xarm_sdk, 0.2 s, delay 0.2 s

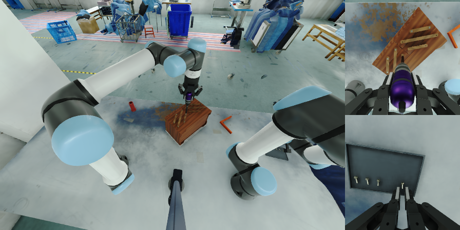R 356 -668 39, 0 1 -100, -5 100 1, 9. L 423 -12 376, -1 1 -100, 0 -100 -1, 35. Camera -87 11 856, 60 9 -80, 15 -99 0
right.set_servo_cartesian([356.2, -667.8, 39.4, 179.6, 0.0, -177.0])
right.set_gripper_position(85)
left.set_servo_cartesian([422.6, -11.8, 376.1, -179.5, 0.6, -0.1])
left.set_gripper_position(353)

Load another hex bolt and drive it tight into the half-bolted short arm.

right.set_servo_cartesian([355.6, -668.0, 37.6, 179.7, 0.0, -177.1])
right.set_gripper_position(92)
left.set_servo_cartesian([423.1, -11.6, 376.1, -179.5, 0.6, -0.1])
left.set_gripper_position(256)
